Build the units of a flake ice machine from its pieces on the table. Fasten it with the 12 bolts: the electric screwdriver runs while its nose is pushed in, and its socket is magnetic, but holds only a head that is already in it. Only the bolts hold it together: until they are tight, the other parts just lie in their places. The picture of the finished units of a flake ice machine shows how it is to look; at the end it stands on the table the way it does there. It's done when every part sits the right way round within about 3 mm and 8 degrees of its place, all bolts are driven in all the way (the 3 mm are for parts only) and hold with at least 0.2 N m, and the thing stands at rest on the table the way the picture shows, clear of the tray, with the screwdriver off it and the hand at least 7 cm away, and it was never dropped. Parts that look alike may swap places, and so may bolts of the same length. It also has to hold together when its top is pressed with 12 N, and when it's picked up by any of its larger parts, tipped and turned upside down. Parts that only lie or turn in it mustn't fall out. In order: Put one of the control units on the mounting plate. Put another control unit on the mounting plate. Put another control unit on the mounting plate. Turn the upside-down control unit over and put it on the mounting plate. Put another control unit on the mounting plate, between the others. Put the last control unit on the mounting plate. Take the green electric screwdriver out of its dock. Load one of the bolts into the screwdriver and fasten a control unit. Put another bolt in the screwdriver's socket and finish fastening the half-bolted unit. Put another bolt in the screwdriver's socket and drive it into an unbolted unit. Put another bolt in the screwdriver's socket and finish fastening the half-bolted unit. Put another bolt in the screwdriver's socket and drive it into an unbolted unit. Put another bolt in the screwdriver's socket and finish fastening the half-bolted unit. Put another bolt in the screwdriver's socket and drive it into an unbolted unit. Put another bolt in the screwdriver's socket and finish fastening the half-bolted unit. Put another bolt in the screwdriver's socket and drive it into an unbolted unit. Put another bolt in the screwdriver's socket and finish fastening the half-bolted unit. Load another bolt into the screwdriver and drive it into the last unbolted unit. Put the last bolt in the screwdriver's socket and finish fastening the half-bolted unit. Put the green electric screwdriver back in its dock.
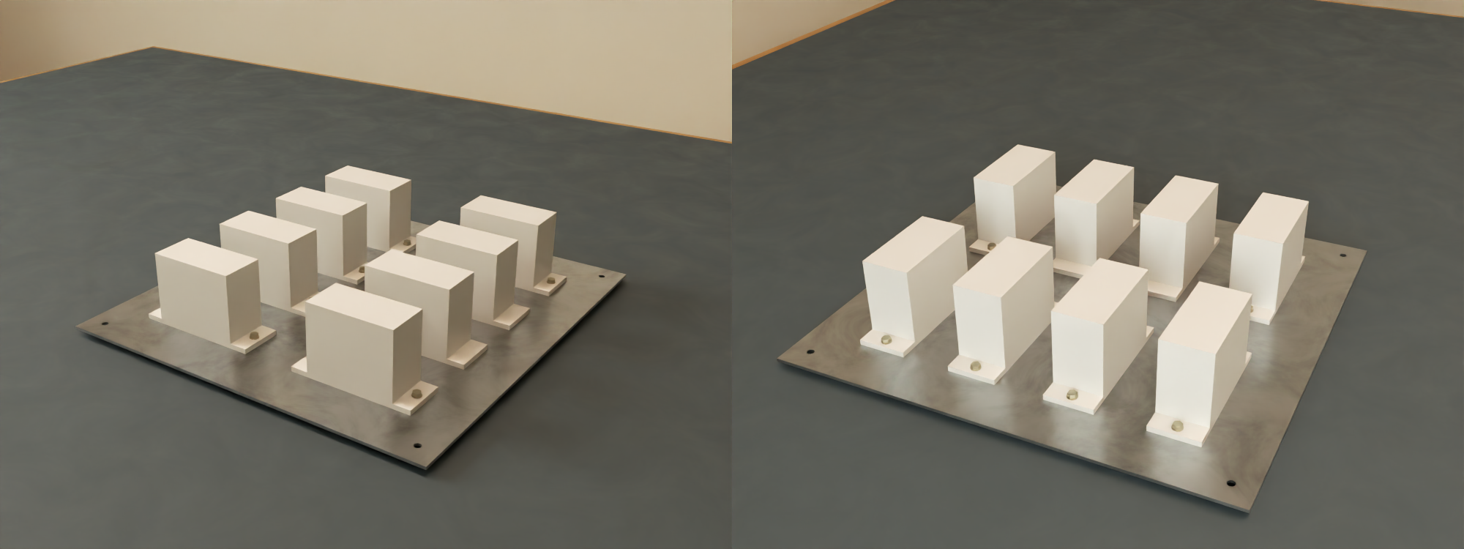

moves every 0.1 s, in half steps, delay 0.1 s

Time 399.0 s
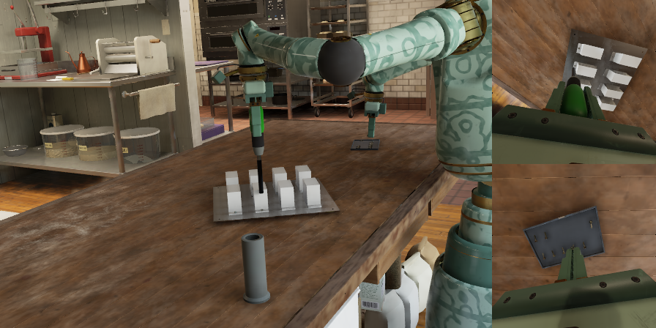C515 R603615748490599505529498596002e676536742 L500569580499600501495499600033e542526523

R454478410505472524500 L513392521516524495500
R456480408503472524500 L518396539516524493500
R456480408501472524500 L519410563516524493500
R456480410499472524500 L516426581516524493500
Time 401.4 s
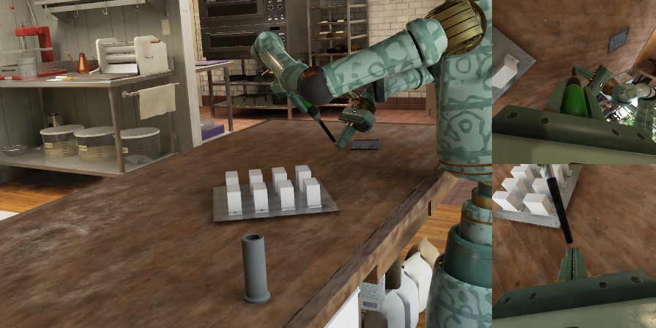C515 R561605670437570467452498588002e653555732 L539569658551581530556443560034e537544578

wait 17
L502500502
L504502504
L506502504
L504500502
L502500502
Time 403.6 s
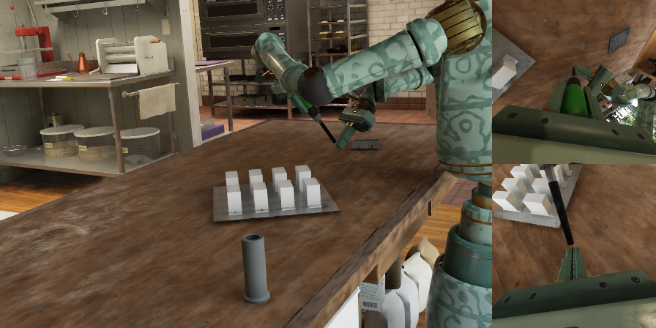C515 R561605670437570467452498588002e653555732 L540570659551581530556443560034e537544578

L502500502
L504500502
L504500500
L504502500
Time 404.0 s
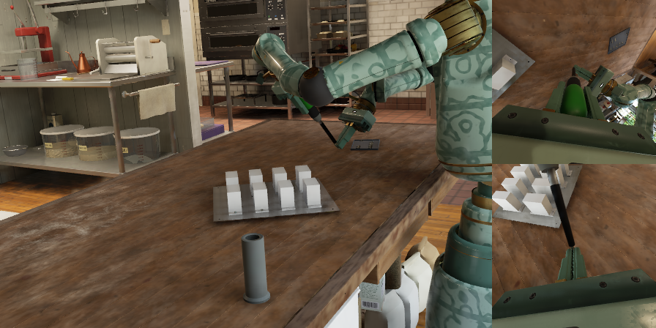C515 R561605670437570467452498588002e653555732 L540570659551581530556443560034e538545579

L504502500
hold
L502500500
L504502502
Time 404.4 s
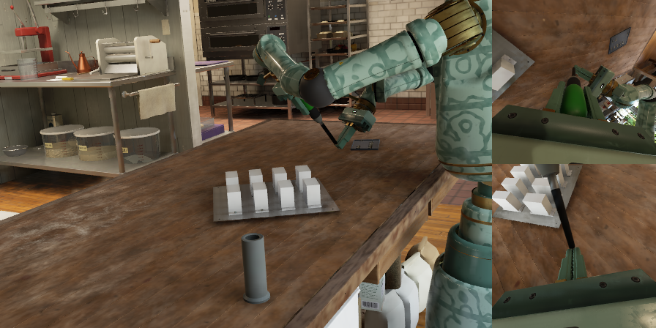C515 R561605670437570467452498588002e653555732 L541571659551581529556443560034e538545579

L504504502
L500496498
R500496498 L500496498
hold
